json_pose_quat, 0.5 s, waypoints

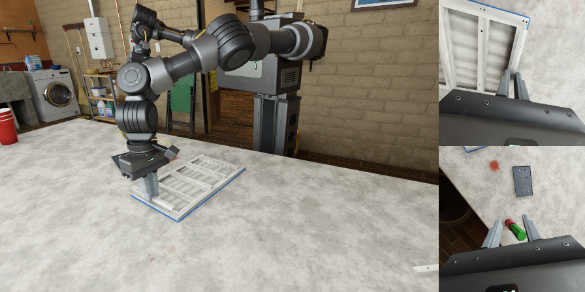R 480 -236 248, 28 28 -92, 96 0 29, 44. L 683 210 37, 1 0 -100, 98 22 1, 11. Base. Camera 867 721 388, -58 -71 -40, -76 65 -3
{"right": {"position": [0.480, -0.236, 0.248], "rotation": [0.005, 0.678, 0.706, 0.203], "gripper": 0.044}, "left": {"position": [0.683, 0.210, 0.037], "rotation": [0.001, 0.625, 0.780, 0.003], "gripper": 0.011}, "base": [0.000, 0.000, 0.000]}

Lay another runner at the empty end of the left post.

{"left": {"position": [0.682, 0.218, 0.023], "rotation": [0.000, 0.625, 0.781, 0.003], "gripper": 0.000}, "base": [0.000, 0.000, -0.001]}
